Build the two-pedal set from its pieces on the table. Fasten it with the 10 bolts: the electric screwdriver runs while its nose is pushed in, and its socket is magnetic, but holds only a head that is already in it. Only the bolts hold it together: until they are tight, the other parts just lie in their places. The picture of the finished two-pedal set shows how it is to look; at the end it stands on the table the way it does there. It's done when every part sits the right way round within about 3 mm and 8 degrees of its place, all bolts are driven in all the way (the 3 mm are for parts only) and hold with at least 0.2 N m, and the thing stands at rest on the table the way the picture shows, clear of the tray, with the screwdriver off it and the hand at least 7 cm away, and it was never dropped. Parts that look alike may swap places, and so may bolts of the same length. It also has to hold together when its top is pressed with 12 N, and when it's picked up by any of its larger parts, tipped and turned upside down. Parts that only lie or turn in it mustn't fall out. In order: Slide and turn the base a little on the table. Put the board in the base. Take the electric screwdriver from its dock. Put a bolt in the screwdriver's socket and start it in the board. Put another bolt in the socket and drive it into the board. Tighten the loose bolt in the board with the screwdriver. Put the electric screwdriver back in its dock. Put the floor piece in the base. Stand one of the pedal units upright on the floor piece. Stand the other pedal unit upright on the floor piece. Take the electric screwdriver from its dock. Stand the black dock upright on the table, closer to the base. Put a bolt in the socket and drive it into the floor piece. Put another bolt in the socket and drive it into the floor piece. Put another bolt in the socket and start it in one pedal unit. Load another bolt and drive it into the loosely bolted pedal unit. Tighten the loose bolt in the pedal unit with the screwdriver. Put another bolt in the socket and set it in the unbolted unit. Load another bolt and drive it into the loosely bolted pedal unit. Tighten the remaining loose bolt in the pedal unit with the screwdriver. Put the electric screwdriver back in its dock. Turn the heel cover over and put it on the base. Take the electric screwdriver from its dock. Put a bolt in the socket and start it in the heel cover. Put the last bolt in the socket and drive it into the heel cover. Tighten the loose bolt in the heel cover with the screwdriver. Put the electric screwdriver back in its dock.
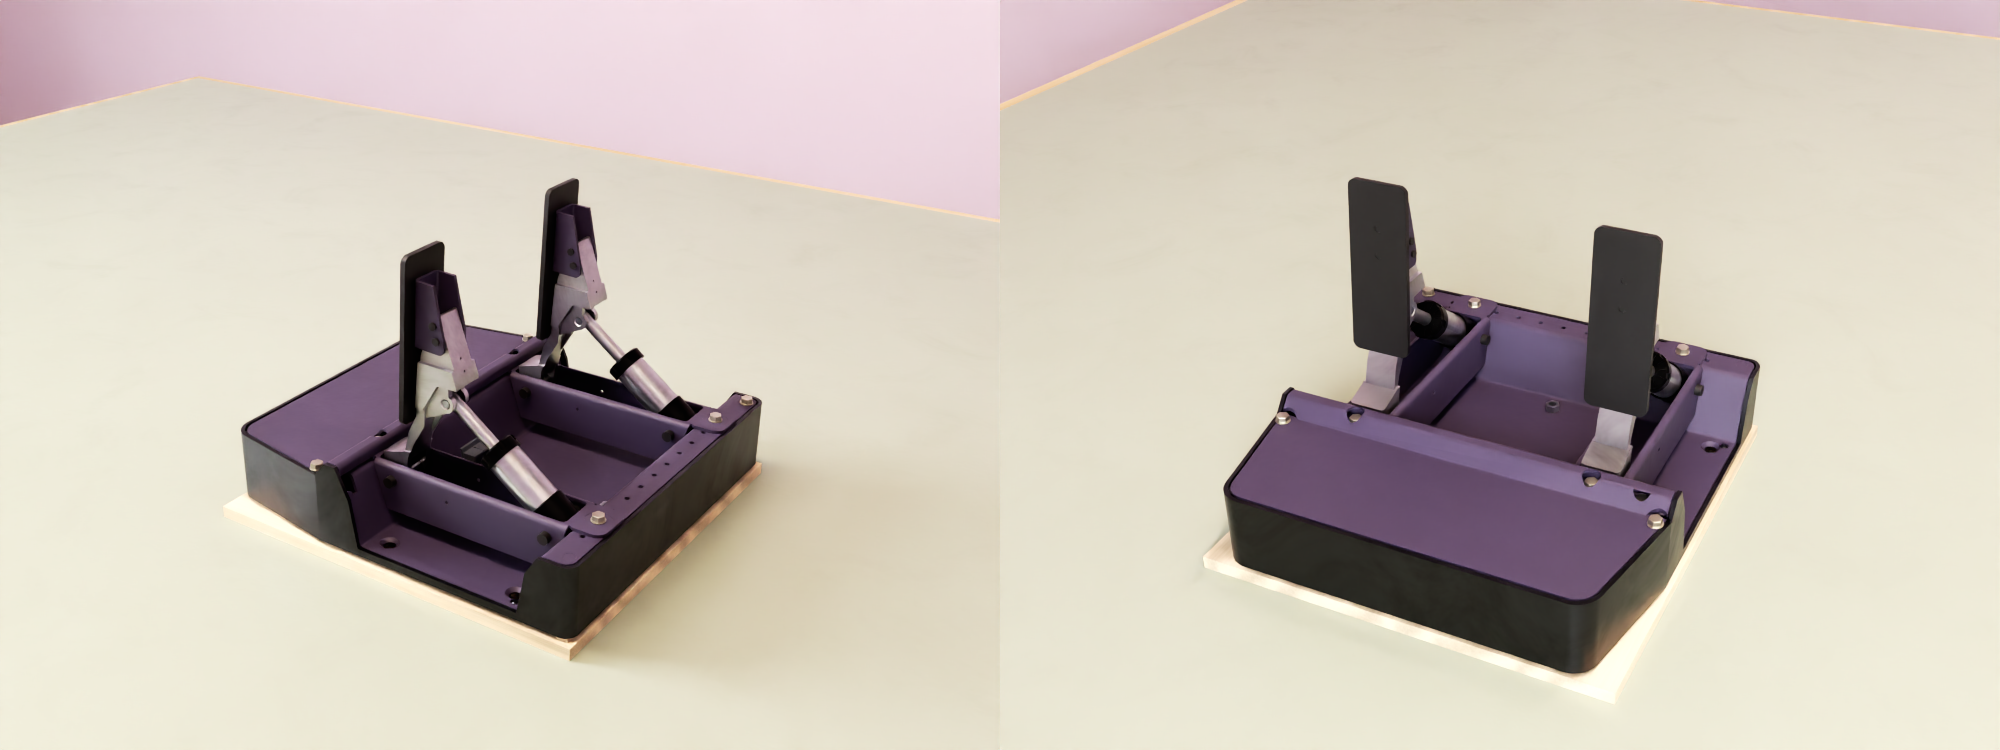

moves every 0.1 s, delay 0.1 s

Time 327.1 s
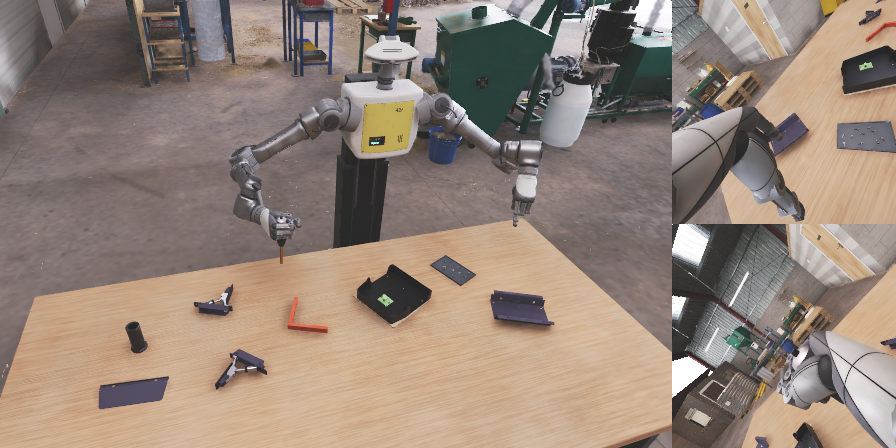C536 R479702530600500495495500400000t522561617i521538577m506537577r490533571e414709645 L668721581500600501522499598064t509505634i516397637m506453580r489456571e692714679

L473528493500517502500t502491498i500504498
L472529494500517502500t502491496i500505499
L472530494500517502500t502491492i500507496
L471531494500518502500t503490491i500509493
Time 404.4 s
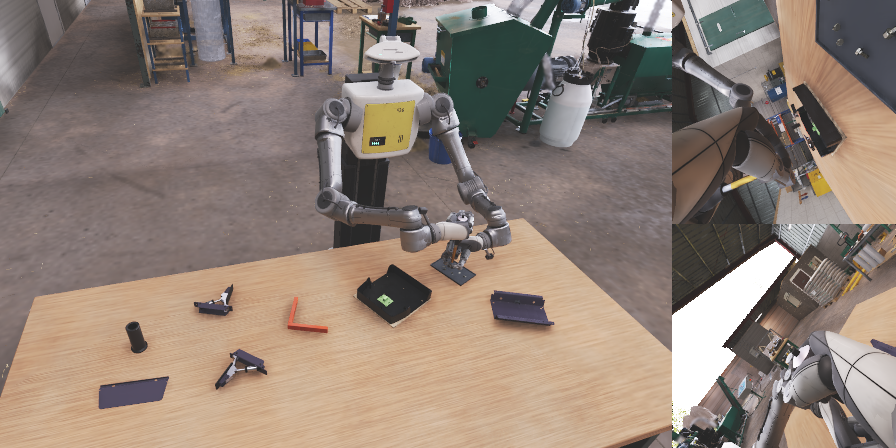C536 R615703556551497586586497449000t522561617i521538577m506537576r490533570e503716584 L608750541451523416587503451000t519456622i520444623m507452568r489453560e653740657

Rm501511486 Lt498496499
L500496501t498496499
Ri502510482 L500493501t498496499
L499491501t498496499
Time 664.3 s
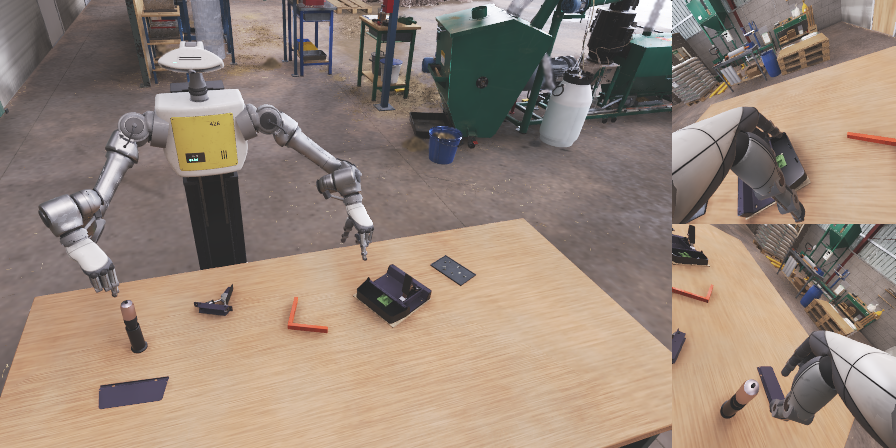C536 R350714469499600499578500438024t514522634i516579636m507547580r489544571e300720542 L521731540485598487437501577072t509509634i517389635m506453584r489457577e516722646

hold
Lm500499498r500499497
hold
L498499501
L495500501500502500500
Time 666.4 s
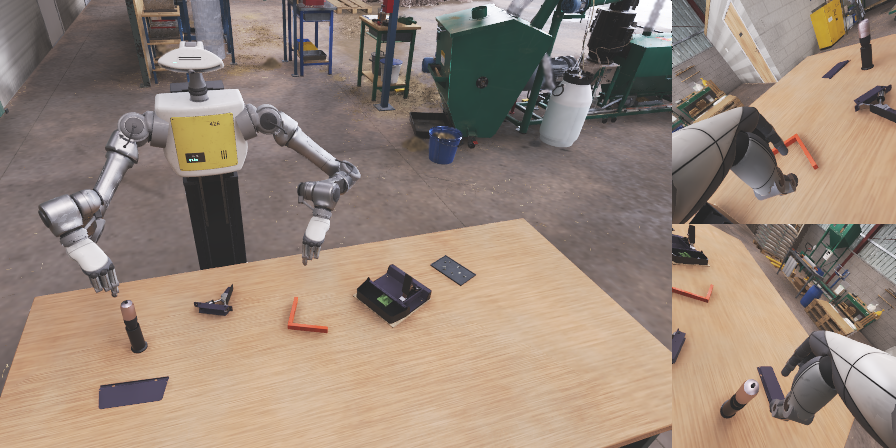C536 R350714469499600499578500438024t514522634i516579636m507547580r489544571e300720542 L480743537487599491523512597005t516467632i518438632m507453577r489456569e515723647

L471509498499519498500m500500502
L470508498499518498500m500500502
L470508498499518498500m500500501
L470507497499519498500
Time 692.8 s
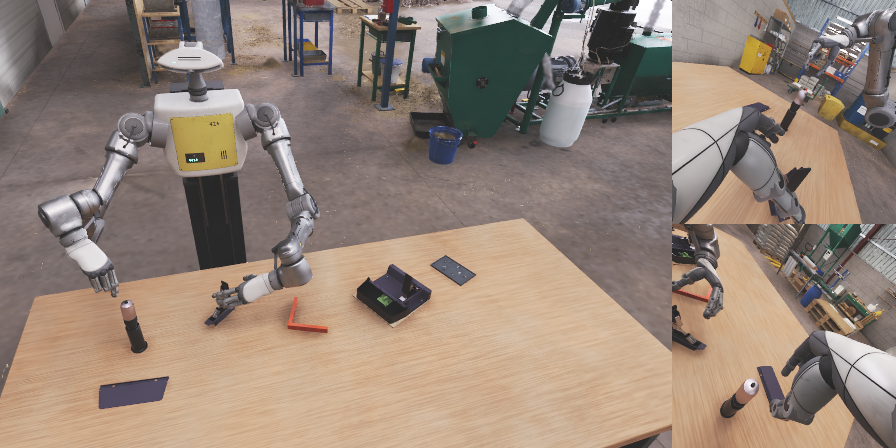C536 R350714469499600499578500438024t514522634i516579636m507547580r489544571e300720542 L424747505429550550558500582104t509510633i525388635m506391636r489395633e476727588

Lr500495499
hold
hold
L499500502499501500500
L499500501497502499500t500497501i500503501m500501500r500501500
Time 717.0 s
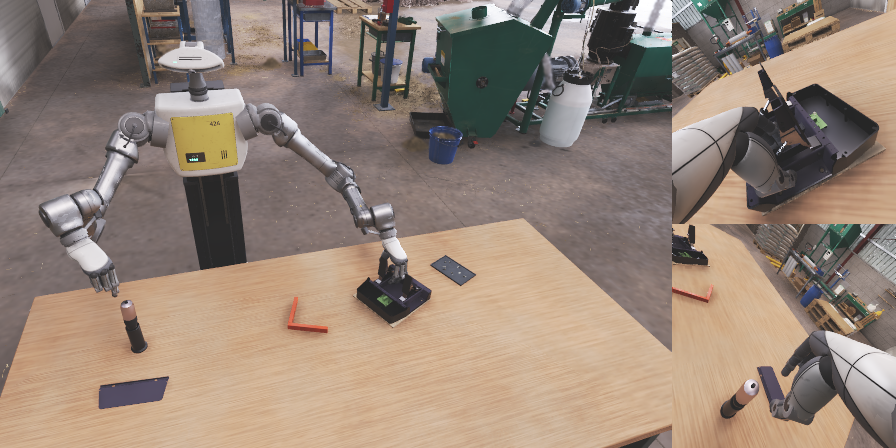C536 R350714469499600499578500438024t514522634i516579636m507547580r489544571e300720542 L556772549485598489434499575026t515471633i525428635m507428635r488429631e511729655

Lt499508500r500492500
Lt499505500
hold
hold
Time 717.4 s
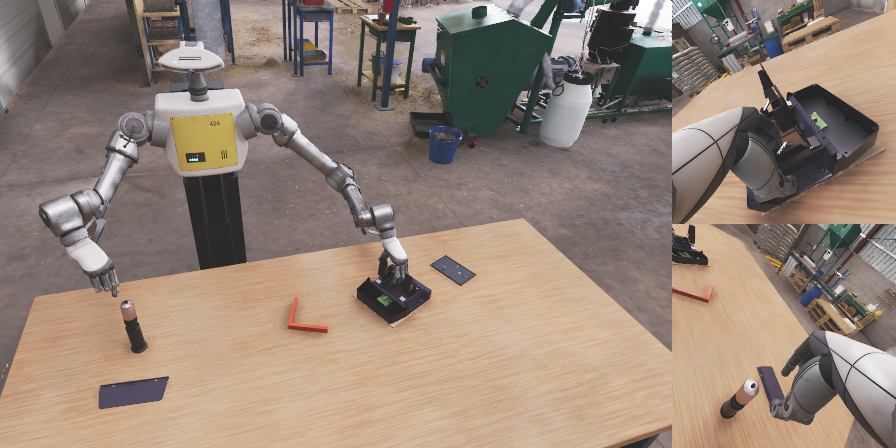C536 R350714469499600499578500438024t514522634i516579636m507547580r489544571e300720542 L556772549485598489434499575040t514478634i525422635m507422635r488420632e511729655

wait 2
L499498501
L499496501
L500494501
L501489502
L501484503
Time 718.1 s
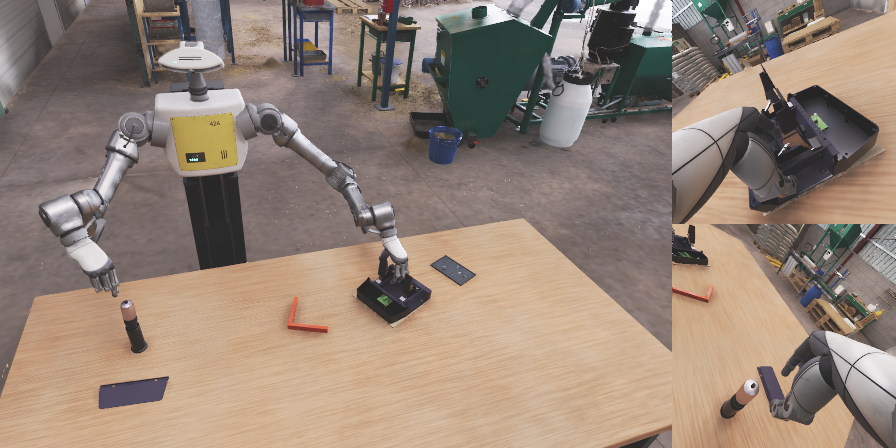C536 R350714469499600499578500438024t514522634i516579636m507547580r489544571e300720542 L556770549485598489434499575040t514478634i525422635m507422635r488420632e511729656

L500479503
L499475501
L500472501
L500472501
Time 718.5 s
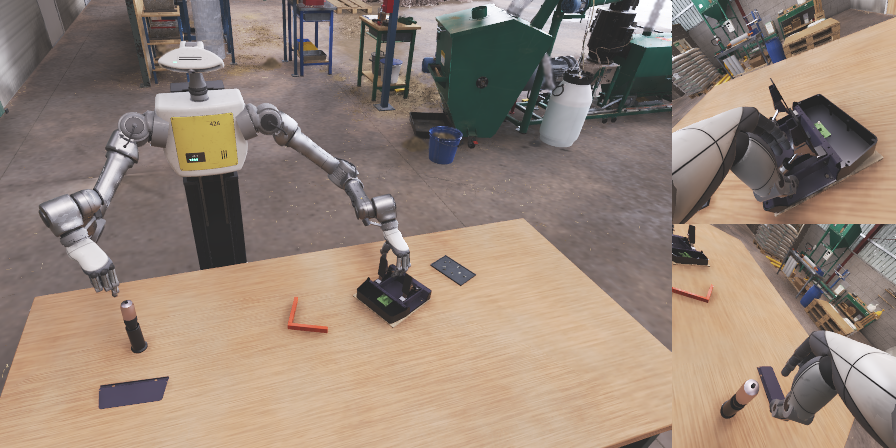C536 R350714469499600499578500438024t514522634i516579636m507547580r489544571e300720542 L557760550486598489434499575040t514478634i525422635m507422635r488420632e514725657

L500478501
L500484500
hold
hold
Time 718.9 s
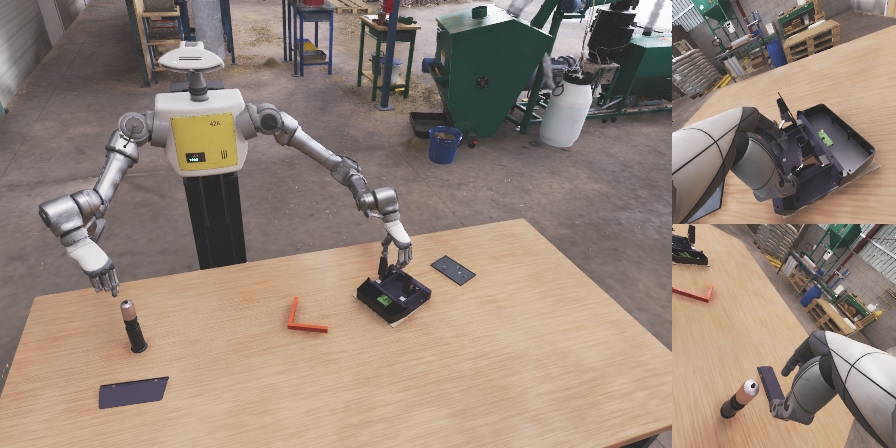C536 R350714469499600499578500438024t514522634i516579636m507547580r489544571e300720542 L557754550486598489434499575040t514478634i525422635m507422635r488420632e516722657

L499499501
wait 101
Rt500498501i501504501m500500503
Rt498488502i503515502m499501519r500498512
Rt496477501i504526501m498521542r499505537
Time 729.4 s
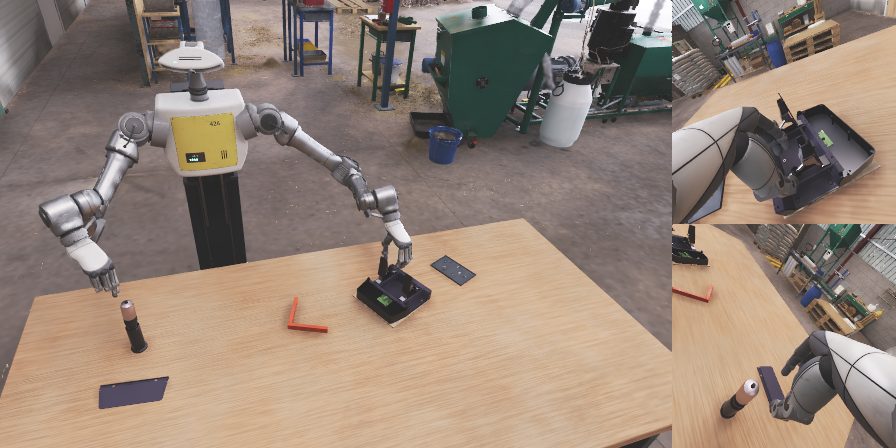C536 R350714469499600499578500438031t513518635i517585637m507546587r489543574e300720542 L557754550485598489434499576040t514478634i525422635m507422635r488420632e516722656

Rt496475499i506525498m499556548r498542556
Rt497480497i506517497m501555532r499562545
Rm502537510r501552520
Rm501519501r501528503
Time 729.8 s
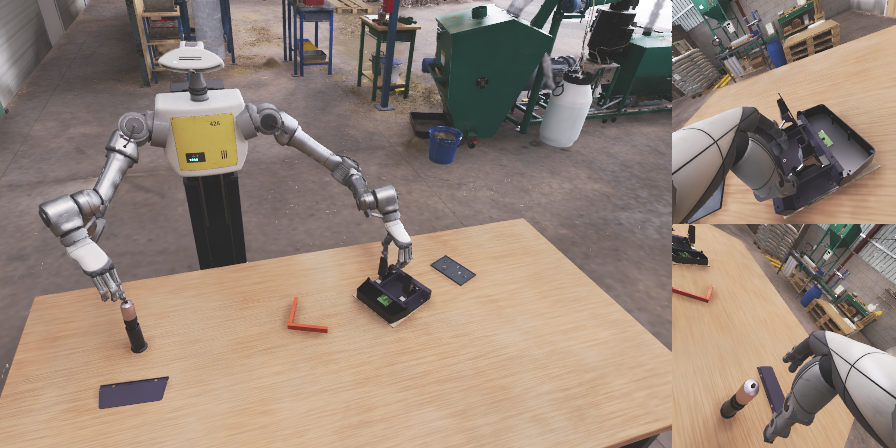C536 R350714469499600499578500438094t509493634i523608636m506600635r488591633e300720542 L557754550485598489434499576040t514478634i525422635m507422635r488420632e516722656

Rm500510500r501515498
Rt500499500
hold
hold
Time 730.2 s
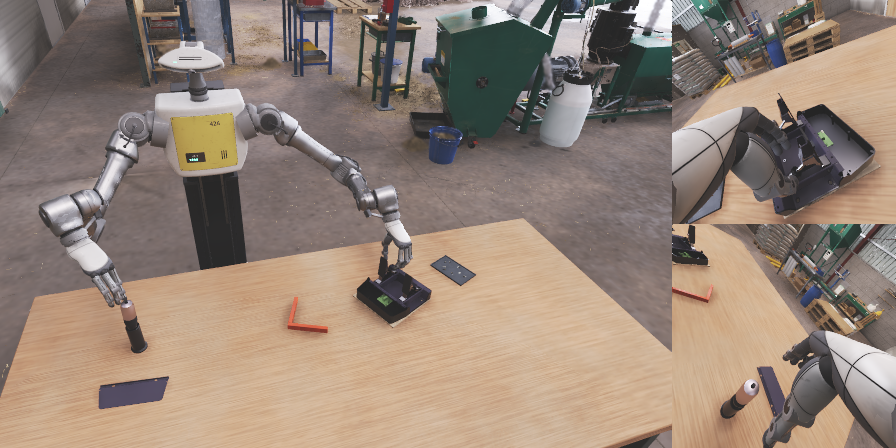C536 R350714469499600499578500438103t509490633i524610636m506612636r489612631e300720542 L557754550485598489434499576040t514478634i525422635m507422635r488420632e516722656

hold
R498500501501500499500 L498495501
R498501501502501497500 L496490500500501499500
R497503500504501494500 L493479499500503499500
R496506499507502491500 L489468497500504499500
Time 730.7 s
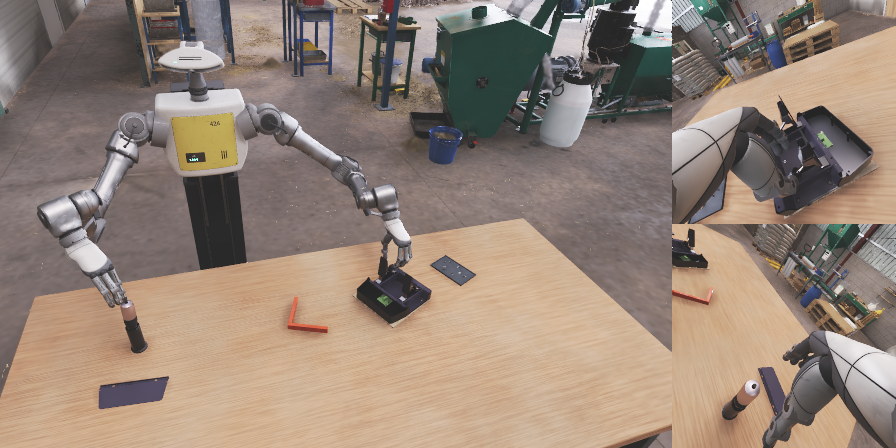C536 R350715469504600502578498437103t509490633i524610636m506612636r489613631e300721543 L556750550486598489436499577040t514478634i525422635m507422635r488420632e517720657

R494508498509503488500 L485456497500505499500
R494509498511504486500 L482449496500507499500
R494509499511504486500 L481445496500508499500
R495510500512504485500 L481444495500507499500
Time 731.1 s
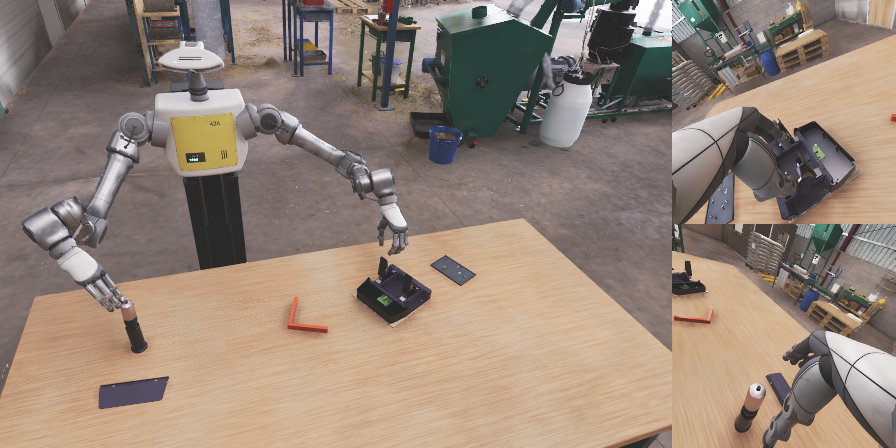C536 R349719469523596516574493433103t509490633i524610636m506613636r489613631e301724544 L549730548487599490443501582040t514478634i525422635m507422635r488420631e522712655

R495510500512504485500 L480448495501508499500
R495510500512504485500 L479452493501509498500
R495511499512504486500 L475461491501511498500
R495512499512504486500 L469472489500513498500
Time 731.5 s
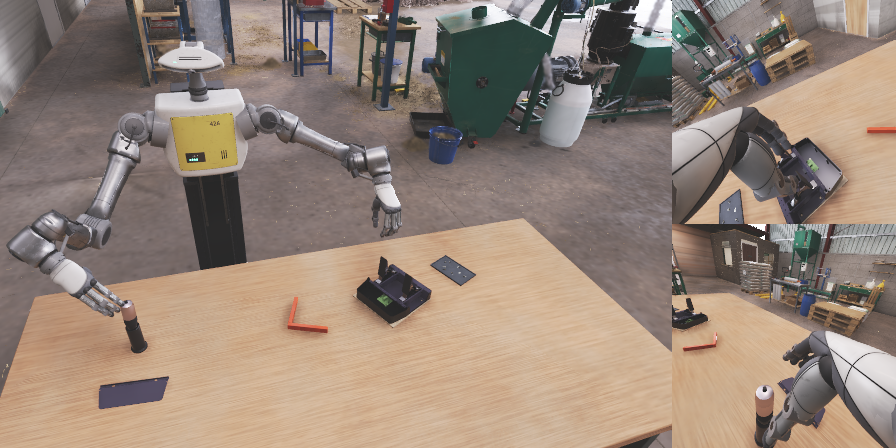C536 R349722469542586528569489428103t509490633i524610636m506613636r489613631e302726546 L542712546489599492452501588040t514478634i525422635m507422635r488420631e526705652

R495511500512504486500 L464484487500515498500
R495511500512504486500 L461492486501517497500
R496511500512504486500 L458497485501518496500
R496512500512504486500 L456500484501518497500
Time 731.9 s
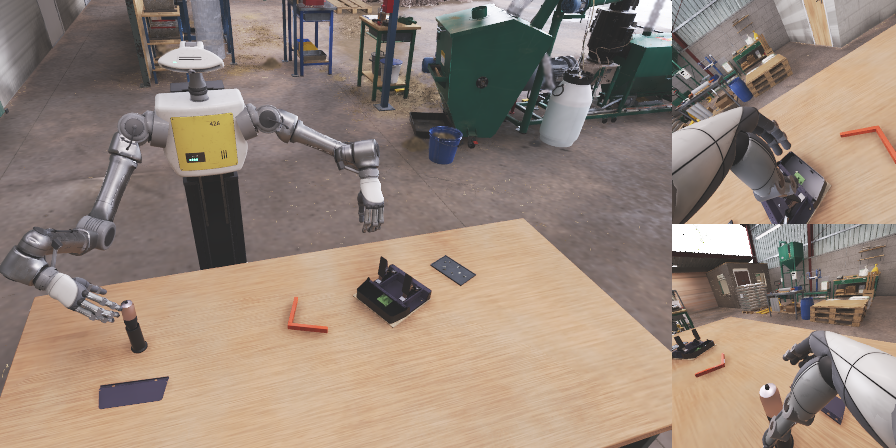C536 R348727469561570538562488422103t509490633i524610636m506613636r489613631e303729548 L527707541492600496473502596040t514478634i525422635m507422635r488420631e527701646

R495512500512504486500 L456505485501518497500
R495513501512504486500 L456511486501518497500
R496512501513505486500e508506504 L459516488501517497500
R496512501513505487500 L462518489501516497500
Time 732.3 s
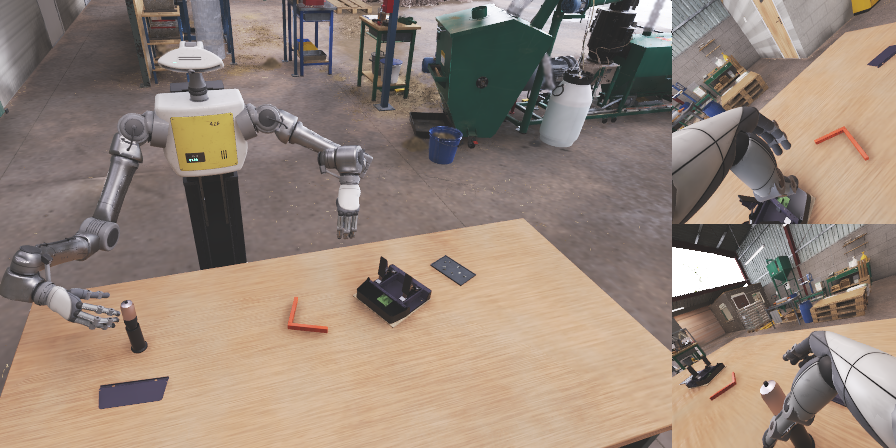C536 R347732469576548545555490417103t509490633i524610636m506613636r489613631e305732551 L509710535497600499499501600040t514478634i525422635m507422635r488420631e526702638

R497512501513504487500 L472517491500512498500
R497512501513504487500 L481512494500508499500
R499512502512504487500 L489506497
R501511504511504488500 L495502500500502500500
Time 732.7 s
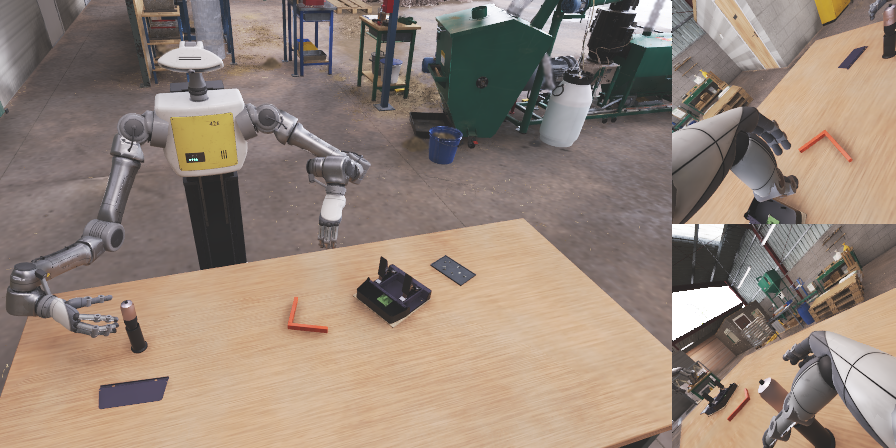C536 R346736469586523546548495412103t509490633i524610636m506613636r489613631e307735553 L498716532501600500515500599040t514478634i525422635m507422635r488420631e523705633

R505509506509503491500
R510506508506502494500
R512503508504501496500
R512501507
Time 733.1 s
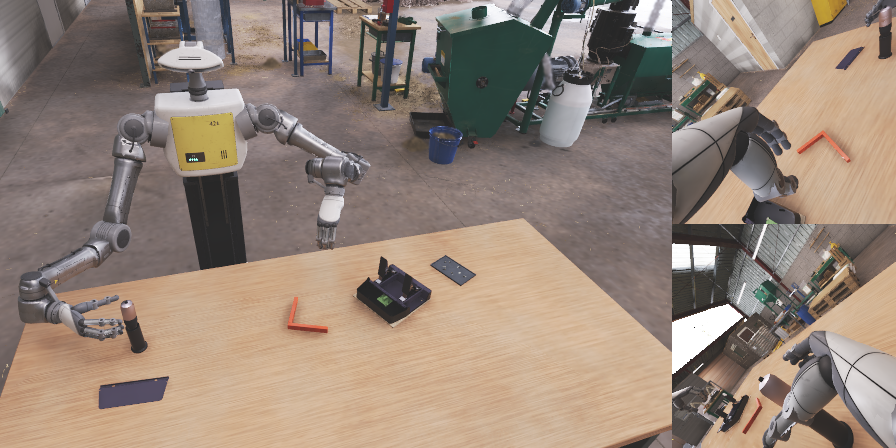C536 R349739471589507544544499410103t509490633i524610636m506613636r489613631e310739556 L497717532501600500516500599040t514478634i525422635m507422635r488420631e523706633

R508500505
hold
hold
hold
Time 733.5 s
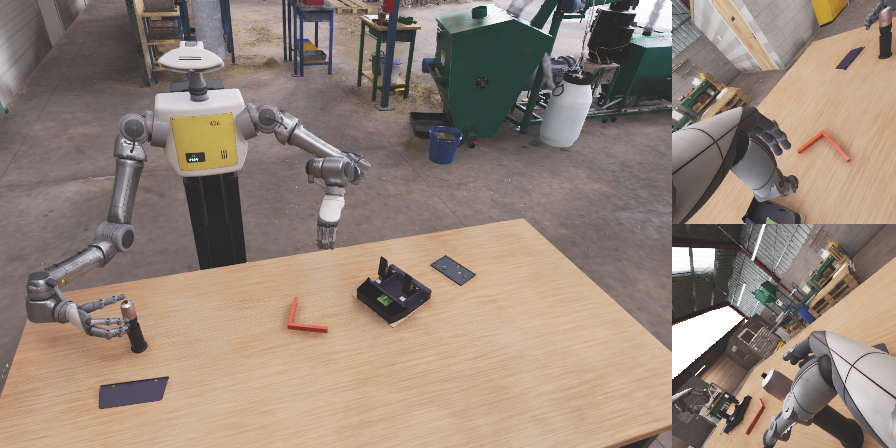C536 R352740472590505544544500410103t509490633i524610636m506613636r489613631e313741559 L498717532500600500516500599040t514478634i525422635m507422635r488420631e523706633

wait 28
R501499502
R503499503
R507499505
R511500507
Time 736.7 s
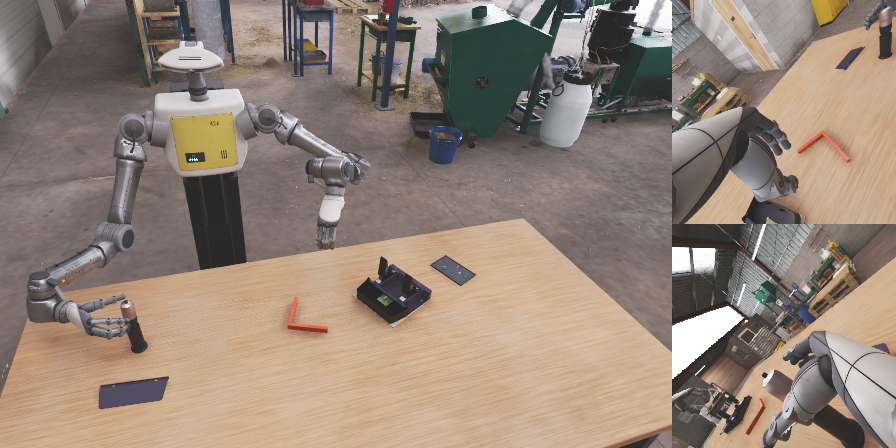C536 R353739473590505544544500410103t509490633i524610636m506613636r489613631e314742560 L498717532501600500516500599040t514478634i525422635m507422635r488420631e523706633

R515500510
R519500512
R521500513
R521500512
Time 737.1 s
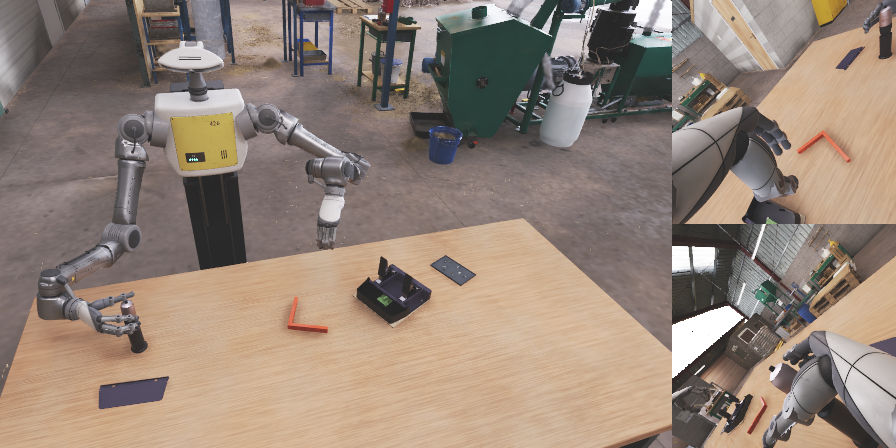C536 R359740476590505544544500410103t509490633i524610636m506613636r489613631e317744563 L498717532501600500516500599040t514478634i525422635m507422635r488420631e523706633

R519500512500500501500e504508511
R517501511e495507510
R512500508e492505507
R507500505e493502503
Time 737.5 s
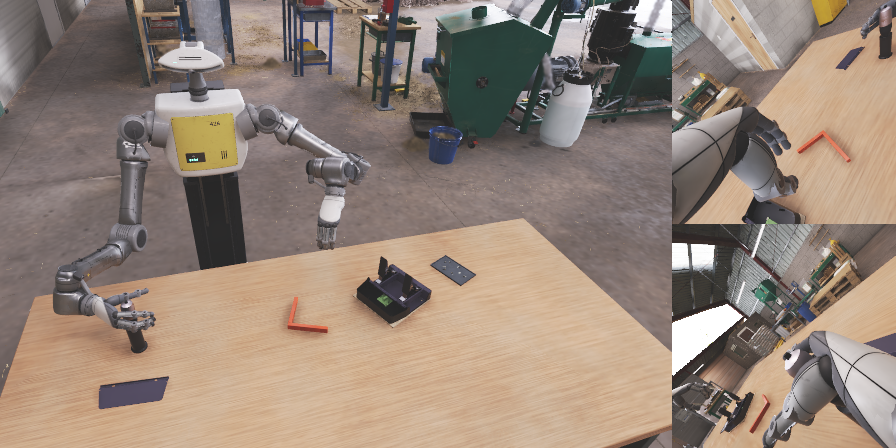C536 R368740481589506544544500410103t509490633i524610636m506613636r489613631e318748569 L498717532500600500516500599040t514478634i525422635m507422635r488420631e523706633

hold
R501499501
hold
hold
hold
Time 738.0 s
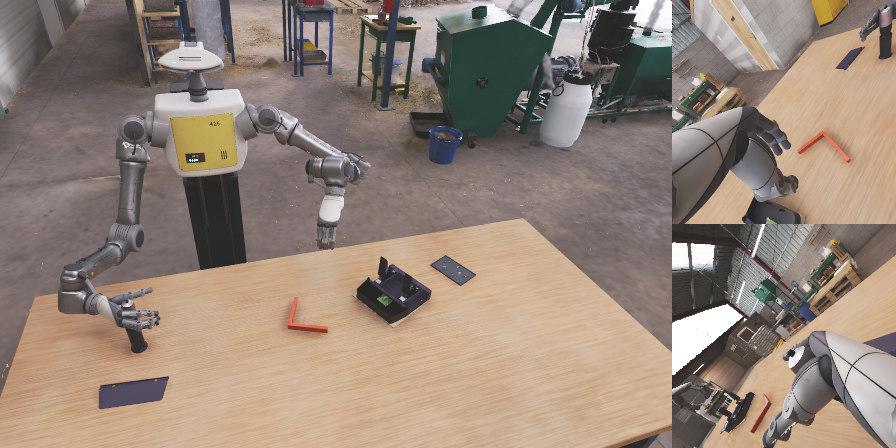C536 R370740481590506544544500410103t509490633i524610636m506613636r489613631e317749569 L498717532501600500516500599040t514478634i525422635m507422635r488420631e523706633

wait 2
Ri501501500
Rt502512503i500477502m500490500r500497501
Rt506538503i498442486m499456489r499475500
Rt511564490i497435454m499437463r499434475
Rt513565477i498465434m500447444r500434447
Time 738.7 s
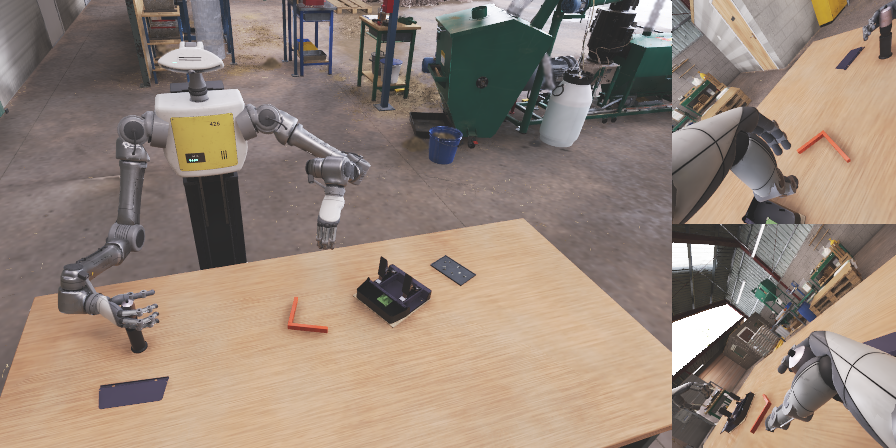C536 R370740481590506544544500410014t515528636i522550618m505566622r489578628e317749569 L498717532500600500516500599040t514478634i525422635m507422635r488420631e523706633

Rt509541477i500494451m500477449r499462437
Ri500504481m500495475r501493461
Rt503510490i500504489m500500489r501500485
R498499502500501500500t502506495i500504488m500501489r501502487 L499498501
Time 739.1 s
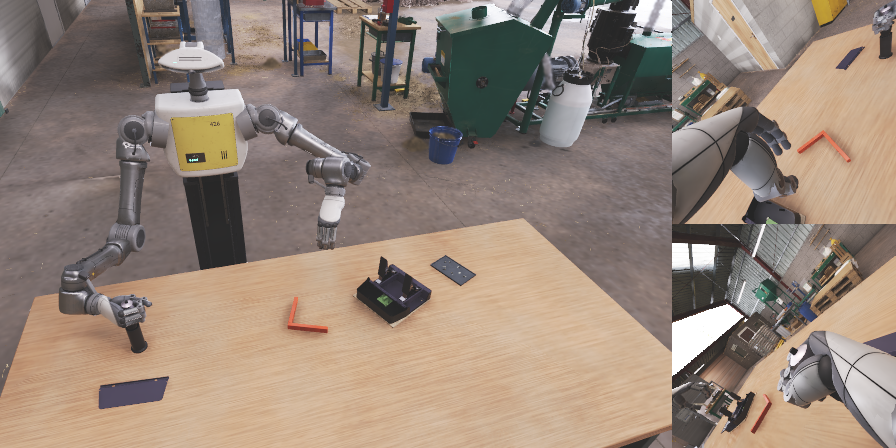C536 R370740481589506544545500410000t522562618i522542581m506541581r489538578e317749569 L498717532500600500516500599040t514478634i525422635m507422635r488420631e523706633

R498499502t502508495i500504486m500502488r501502485
Rt501504497i500505485m500503487r501503484
Ri500507485m501504486r501504483
R498497501t501505496i501508485m501505486r501505482
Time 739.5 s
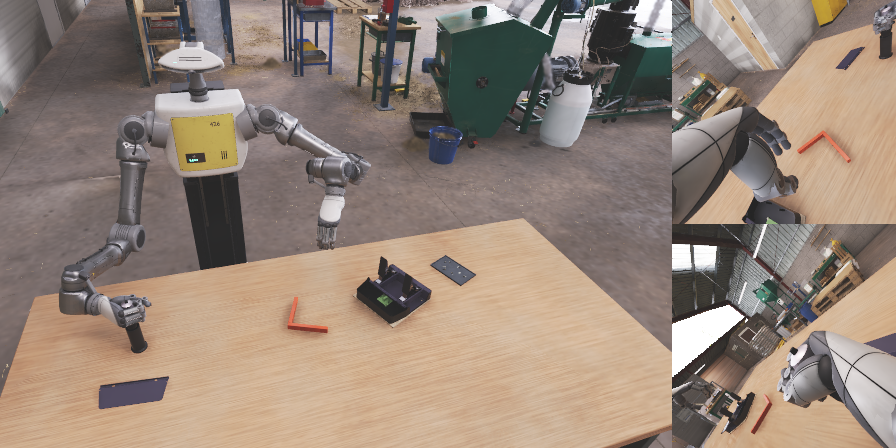C536 R370740481589506544544499410000t522563616i522540579m506539579r489537576e317749569 L498717532500600500516500599040t514478634i525422635m507422635r488420631e523706633

R499494501t501506496i501508485m500506485r501507482
R499488501i501508485m500507485r500507482
R499481501500501501500i500508484m500507484r500507481
R499473501
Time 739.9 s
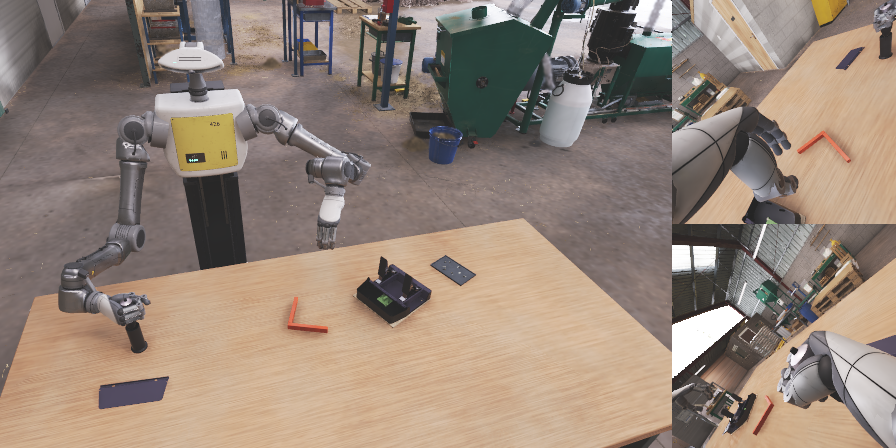C536 R370737481590505544544500410000t522563616i522539578m506538578r490536574e317749569 L498717531500600500516500599040t514478634i525422635m507422635r488420631e523706633

R499467501i500508484m500508484
R500462501m500508484r500508482
R500460502r501508481
R499462502i500508484
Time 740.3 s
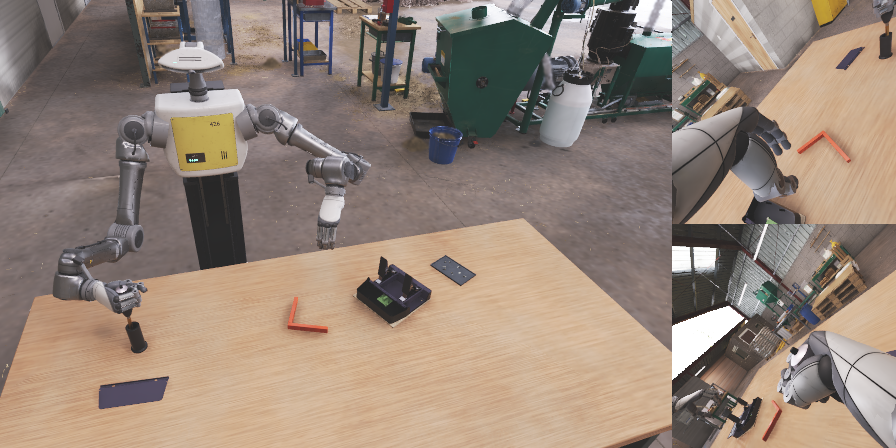C536 R371724481590505544544500410000t522562616i522538577m506537576r490534572e317748567 L498717531500600500516500599040t514478634i525422635m507422635r488420631e523706633

R499467502
R499475501i500509484r501509482
R499483501
R499491501m500510486
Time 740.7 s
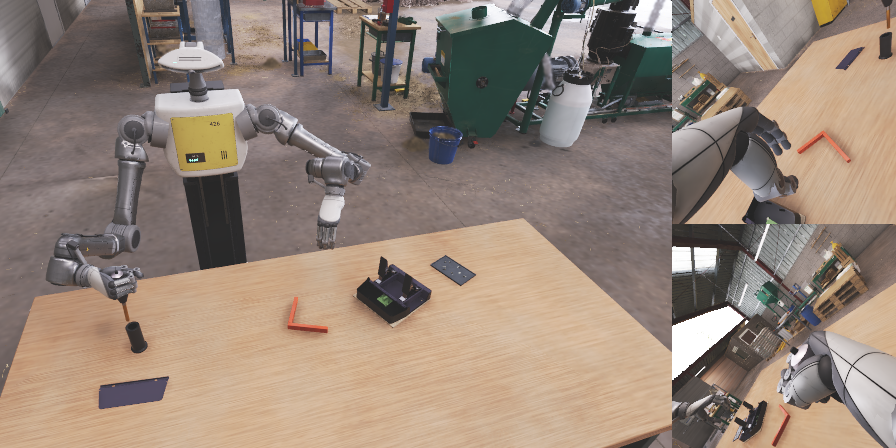C536 R370711481590506544544500410000t522562616i522538577m506536575r490534571e315745564 L498717532500600500516500599040t514478634i525422635m507422635r488420631e523706633

Rr500509482
Ri499509484m500510487
hold
R499499501499500501500
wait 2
Rr501509482
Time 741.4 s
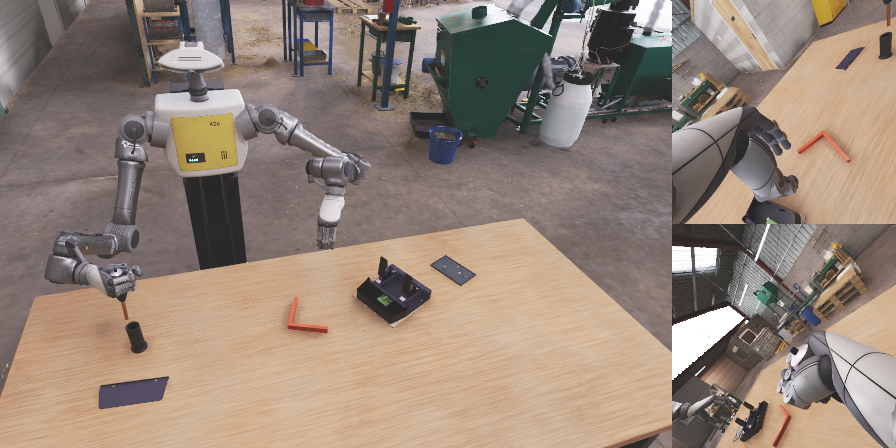C536 R370711481590506544544500410000t522561616i521538577m506536575r490533571e315745563 L498717532500600500516500599040t514478634i525422635m507422635r488420631e523706633

Rm500510488
hold
hold
hold
hold
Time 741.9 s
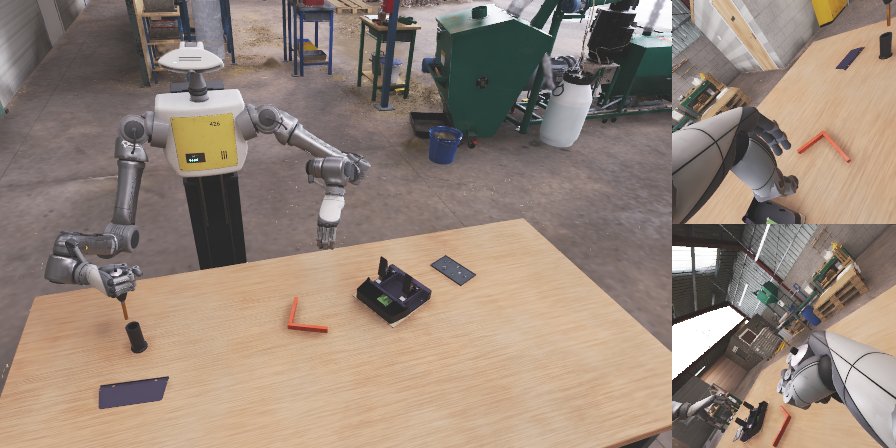C536 R370711481590506544544500410000t522561616i521538577m506537576r490533570e315745563 L498717532500600500516500599040t514478634i525422635m507422635r488420631e523706633

Ri500509484r501510483
hold
hold
hold
hold
Rm499510488
hold
hold
hold
Rr501510484
hold
Rm500510487
Ri500509483
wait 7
R500497501
R500494501
R500490502m500510487r500510485
R499486502i500509484
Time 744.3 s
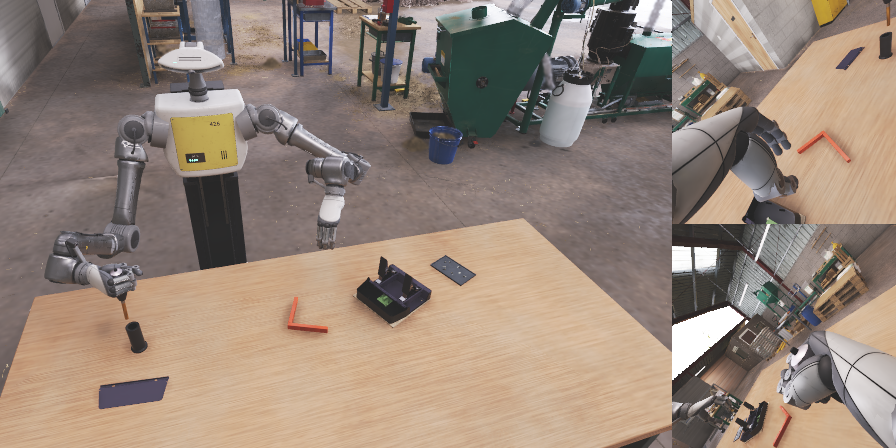C536 R371710481590506544544500410000t522561616i521538577m506537576r490533570e315745563 L498717532500600500516500599040t514478634i525422635m507422635r488420631e523706633

R499484501
R500485501
R500489501
R500493501
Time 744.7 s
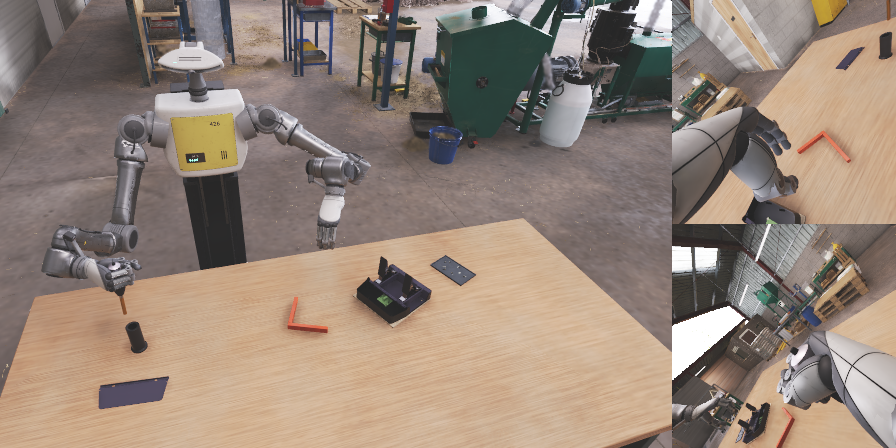C536 R371705482590506544544500410000t522561616i521538577m506537576r490533571e315744561 L498717532500600500516500599040t514478634i525422635m507422635r488420631e523706633

hold
hold
hold
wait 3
B500495500
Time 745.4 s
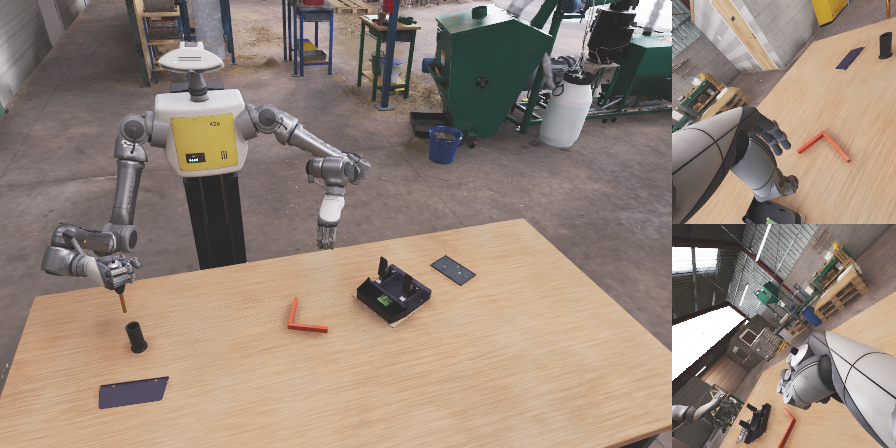C536 R371703481590506544544500410000t522561616i521538577m506537576r490533571e315743561 L498717532500600500516500599040t514478634i525422635m507422635r488420631e523706633

B500483500
Rr501510485 B500469500
B499456500
B499446499
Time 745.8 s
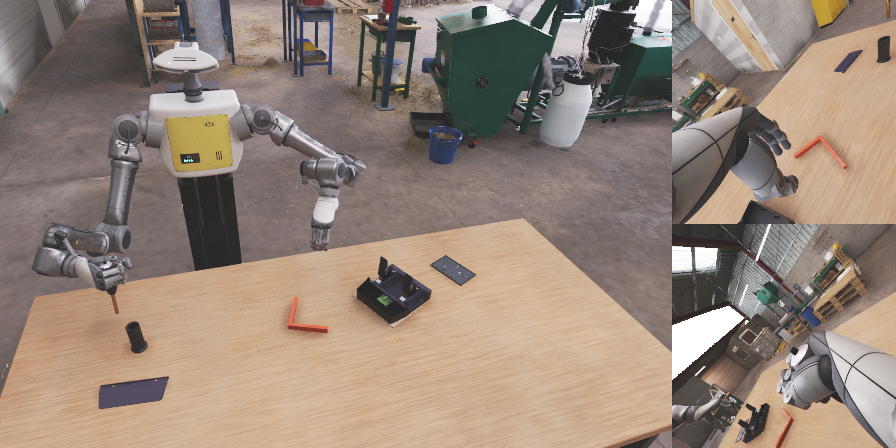C536 R363703479590506544544500410000t522561616i521538577m506537576r490533571e308743559 L490717529500600500516500599040t514478634i525422635m507422635r488420631e517706631

B499440499
B499439499
R501498502 B499442500
B500449500
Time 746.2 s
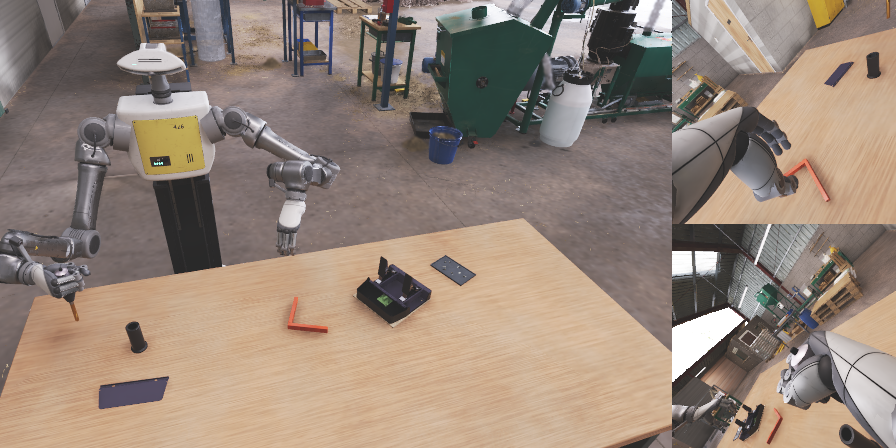C536 R338704472590506543544500410000t522561616i521538577m506537576r490533571e285743552 L465717522501600500516500599040t514478634i525422635m507422635r488420631e494706624

B500460499
B500473499
hold
hold
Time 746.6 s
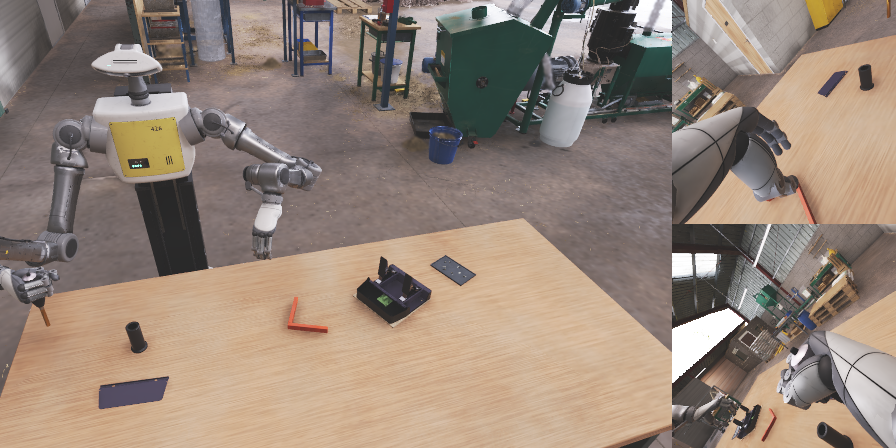C536 R322704467590506543543500410000t522561616i521538577m506537576r490533571e268743548 L450717517501600500516500599040t514478634i525422635m507422635r488420631e477706619

hold
hold
hold
hold
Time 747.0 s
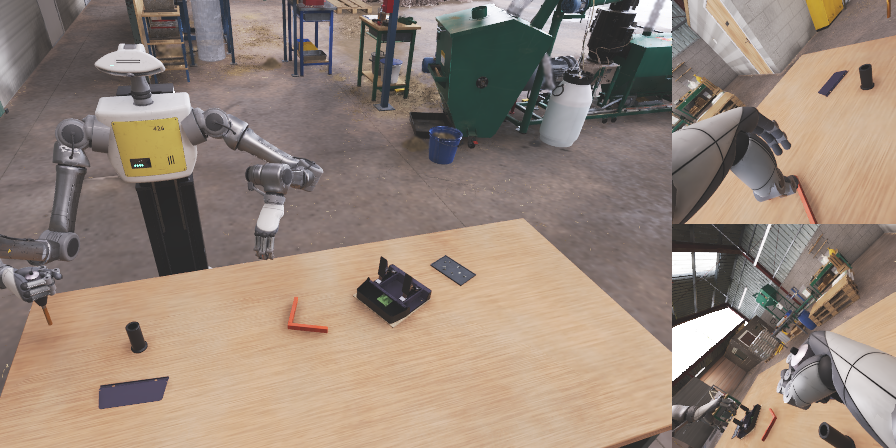C536 R324703468590506543543500410000t522561616i521538577m506537576r490533571e268743547 L451717517500600500516500599040t514478634i525422635m507422635r488420631e477706618

hold
Rm500509486
hold
hold
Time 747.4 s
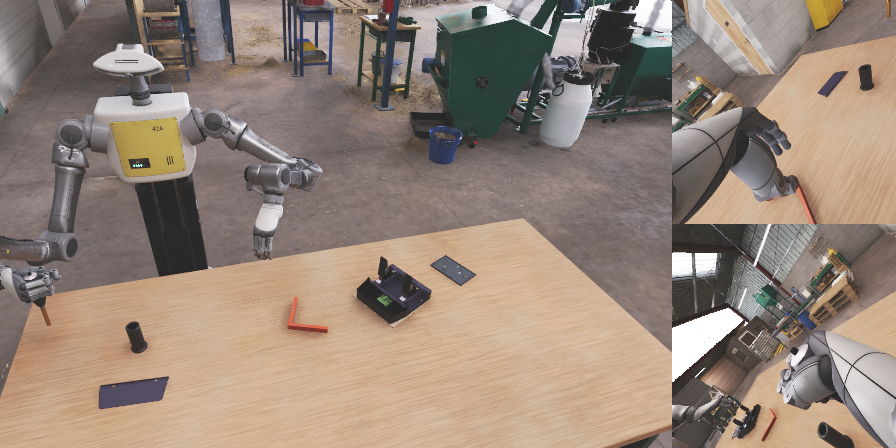C536 R324703468590506543543500410000t522561616i521538577m506537576r490533571e268743547 L451717517500600500516500599040t514478634i525422635m507422635r488420631e477706618

hold
hold
hold
hold
hold
hold
hold
Rr500510485
hold
hold
hold
hold
hold
Rm500510487
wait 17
Ri501509484
Rr501510485
hold
hold
hold
hold
Ri500509484
hold
hold
hold
hold
hold
hold
hold
hold
hold
Rr500510485
hold
hold
Ri499509485
hold
hold
L496500499500501500500
L490501497500503500500i499499500m500499500r500499500
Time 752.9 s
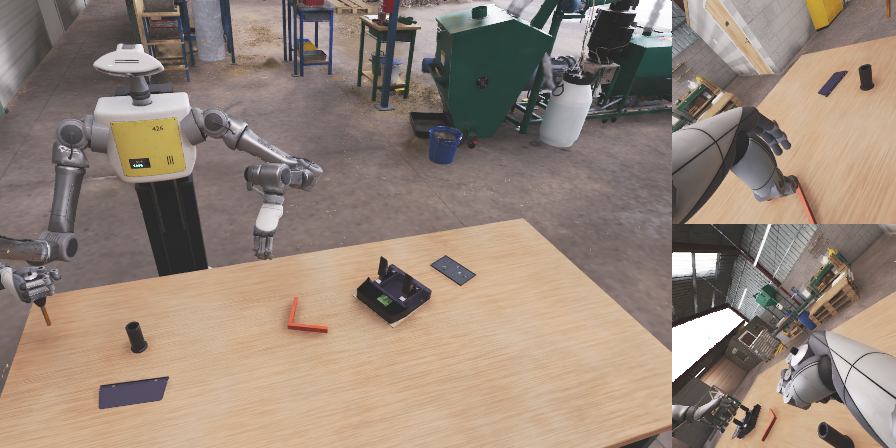C536 R324703468590506543543500410000t522561616i521538577m506537576r490533571e268743547 L451717517500600500516500599040t514478634i525422635m507422635r488420631e477706618

L480503492500506500500t499504500i499495500m500495500r500496500
L470505487499510500500t499507500i500492500m500492500r500493500
L461509482499513500500t498510500i500490500m500490500r500490500
L455511479499516500500i500492500m500492500
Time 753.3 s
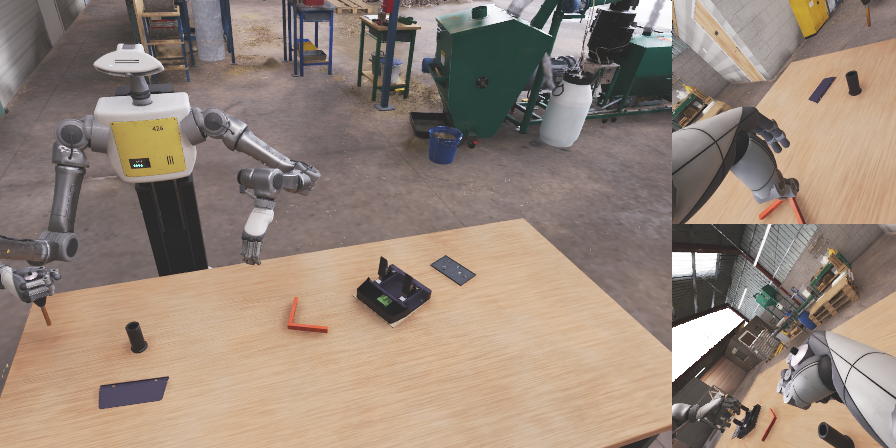C536 R324703468590506543543500410000t522561616i521538577m506537576r490533571e268743547 L439720512501600500529500596055t513484634i525414635m507414635r488413632e473708611

Ri500509485 L452512478499517500500
L451512477499517501500
L450513477499517501500
L451513477499516500500
